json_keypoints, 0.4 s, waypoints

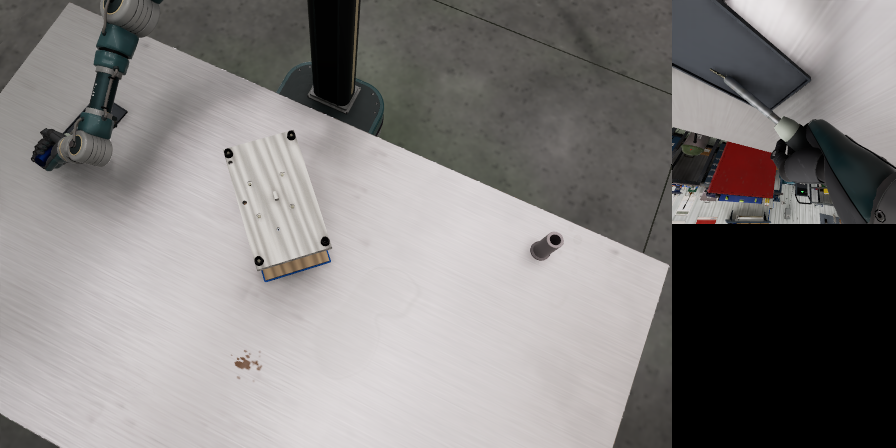R 646 -447 76, -4 -100 7, 30 -8 -95, 0, tips 35 65 102, 20 39 66, 6 37 66, -9 33 62, -22 33 58. Base. Camera 885 477 1310, -28 -13 -95, -44 90 1
{"arm": {"points": [650.9, -327.1, 68.1, 643.2, -445.9, 85.7, 649.1, -447.5, 66.7], "thumb": [34.8, 64.7, 101.9], "index": [20.1, 39.0, 65.8], "middle": [5.6, 37.4, 66.1], "ring": [-9.4, 33.5, 61.8], "little": [-22.1, 33.1, 57.8]}, "base": [0.0, 0.0, 0.000]}

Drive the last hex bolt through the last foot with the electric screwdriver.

{"arm": {"points": [637.0, -334.3, 69.5, 623.7, -452.8, 86.5, 629.8, -454.5, 67.5], "thumb": [34.5, 65.4, 101.4], "index": [20.7, 45.1, 57.0], "middle": [4.6, 46.4, 61.1], "ring": [-10.4, 42.4, 56.6], "little": [-22.3, 39.1, 49.0]}}
